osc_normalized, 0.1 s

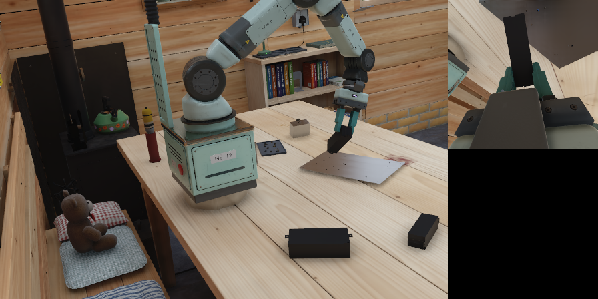R 421 -91 148, -39 -15 -91, 89 -30 -34, 33. Camera -417 -1296 622, 32 89 -33, 92 -37 -11

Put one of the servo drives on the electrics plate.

[0.064, -0.061, -0.025, 0.162, -0.054, 0.112, 0.51]
